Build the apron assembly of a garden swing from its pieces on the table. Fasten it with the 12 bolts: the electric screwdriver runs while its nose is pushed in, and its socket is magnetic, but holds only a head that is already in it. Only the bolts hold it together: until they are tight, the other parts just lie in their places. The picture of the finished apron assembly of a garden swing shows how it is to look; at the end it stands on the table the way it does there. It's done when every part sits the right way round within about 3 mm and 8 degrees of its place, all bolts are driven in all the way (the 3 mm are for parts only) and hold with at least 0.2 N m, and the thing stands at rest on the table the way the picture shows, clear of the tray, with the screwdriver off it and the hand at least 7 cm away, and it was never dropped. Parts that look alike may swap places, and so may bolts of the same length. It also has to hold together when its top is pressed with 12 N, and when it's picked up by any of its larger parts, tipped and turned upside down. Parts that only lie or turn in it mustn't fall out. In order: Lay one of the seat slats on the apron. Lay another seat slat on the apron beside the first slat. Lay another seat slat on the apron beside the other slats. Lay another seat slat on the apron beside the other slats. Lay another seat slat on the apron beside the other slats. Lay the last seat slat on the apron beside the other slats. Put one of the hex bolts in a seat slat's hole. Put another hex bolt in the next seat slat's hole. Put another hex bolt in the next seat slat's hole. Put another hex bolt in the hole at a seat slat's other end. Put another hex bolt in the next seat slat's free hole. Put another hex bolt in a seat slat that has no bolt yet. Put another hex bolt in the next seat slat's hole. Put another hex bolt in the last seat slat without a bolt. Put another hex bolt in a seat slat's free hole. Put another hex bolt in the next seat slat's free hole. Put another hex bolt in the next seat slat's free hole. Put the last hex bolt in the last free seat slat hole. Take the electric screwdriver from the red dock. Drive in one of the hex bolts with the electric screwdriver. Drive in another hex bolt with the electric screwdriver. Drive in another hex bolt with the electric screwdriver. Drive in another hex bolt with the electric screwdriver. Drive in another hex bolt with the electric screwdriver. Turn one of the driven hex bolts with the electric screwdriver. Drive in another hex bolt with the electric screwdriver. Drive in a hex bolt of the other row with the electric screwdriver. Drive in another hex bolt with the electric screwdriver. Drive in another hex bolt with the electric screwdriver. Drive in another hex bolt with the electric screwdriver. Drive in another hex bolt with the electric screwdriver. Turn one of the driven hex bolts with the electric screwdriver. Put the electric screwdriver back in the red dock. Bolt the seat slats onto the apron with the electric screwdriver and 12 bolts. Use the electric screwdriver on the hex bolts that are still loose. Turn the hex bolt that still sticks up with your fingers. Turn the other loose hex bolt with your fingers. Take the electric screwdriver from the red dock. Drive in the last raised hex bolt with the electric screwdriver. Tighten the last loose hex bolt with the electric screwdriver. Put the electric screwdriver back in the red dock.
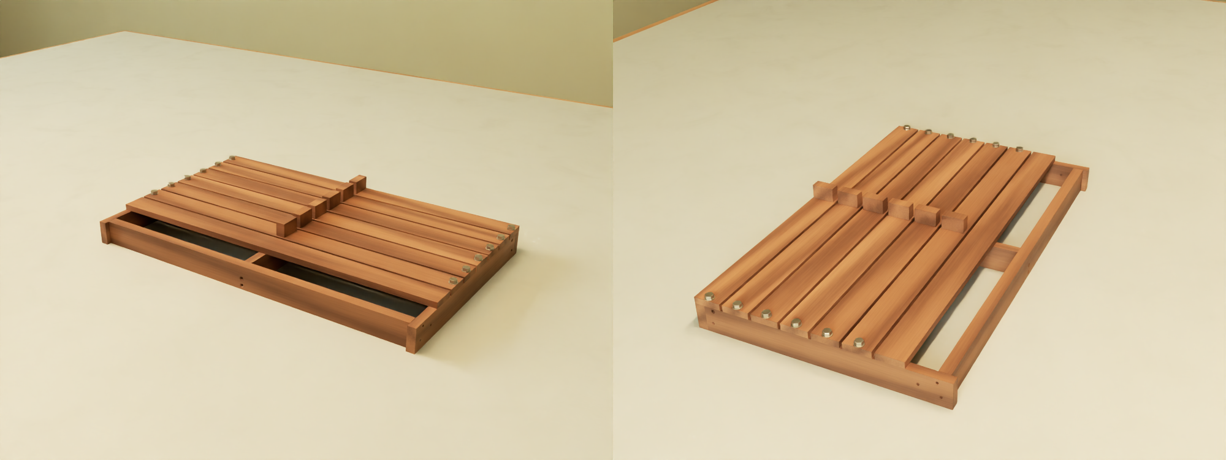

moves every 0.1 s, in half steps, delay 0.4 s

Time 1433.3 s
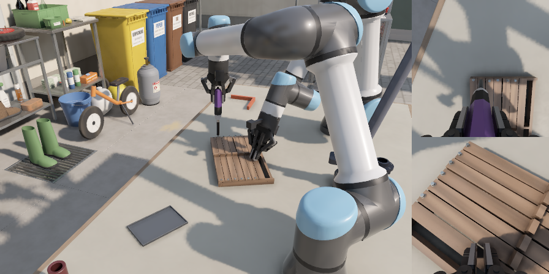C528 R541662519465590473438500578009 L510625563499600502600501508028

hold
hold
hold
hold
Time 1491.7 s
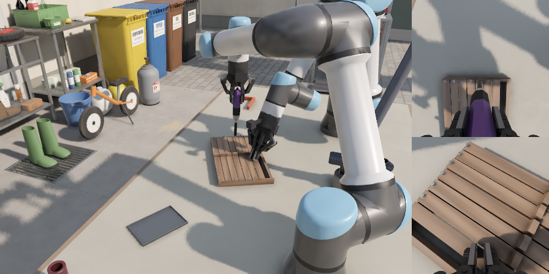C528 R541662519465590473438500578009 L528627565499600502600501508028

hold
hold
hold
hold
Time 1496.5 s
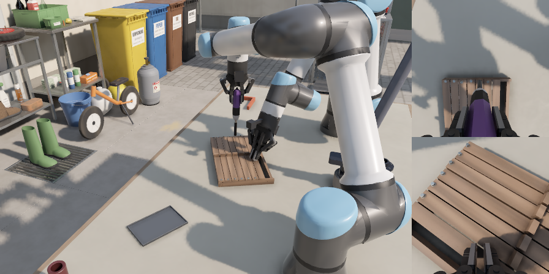C528 R541662519465590473438500578009 L528627565500600501600500508028

hold
hold
hold
hold
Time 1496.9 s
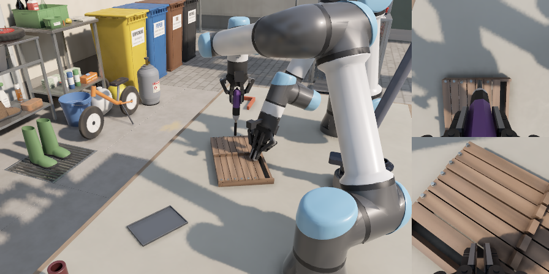C528 R541662519465590473438500578009 L528627565500600501600500508028

hold
L497502499
hold
hold
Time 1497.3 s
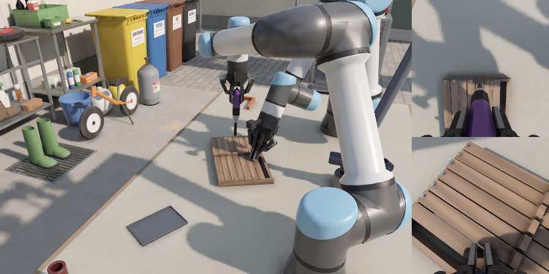C528 R541662519465590473438500578009 L528627565500600501600500508028

hold
hold
hold
hold
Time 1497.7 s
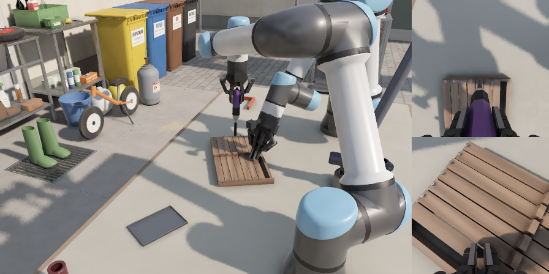C528 R541662519465590473438500578009 L528627565500600502600500508028

hold
hold
hold
hold
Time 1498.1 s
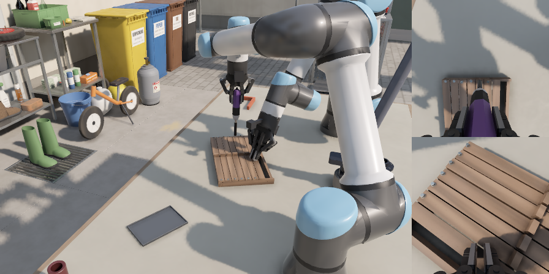C528 R541662519465590473438500578009 L528627565500600502600500508028

hold
hold
hold
hold
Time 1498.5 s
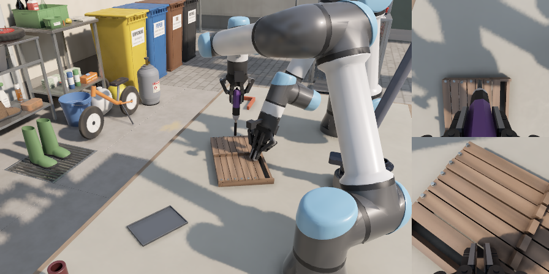C528 R541662519465590473438500578009 L528627565500600502600500508028

hold
hold
hold
hold
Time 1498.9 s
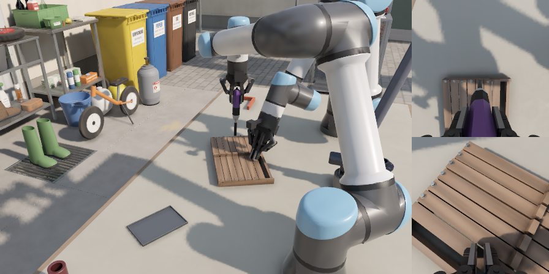C528 R541662519465590473438500578009 L528627565500600502600500508028

hold
hold
hold
hold
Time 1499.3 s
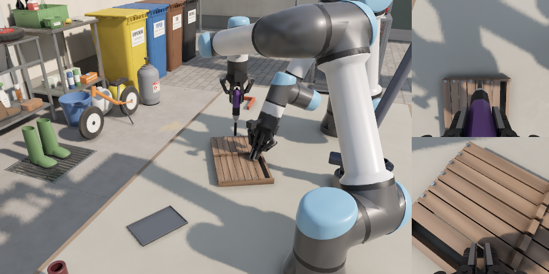C528 R541662519465590473438500578009 L528627565500600502600500508028

hold
hold
hold
hold
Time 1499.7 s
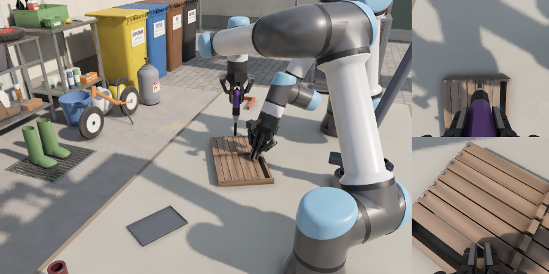C528 R541662519465590473438500578009 L528627565500600502600500508028

hold
hold
hold
hold
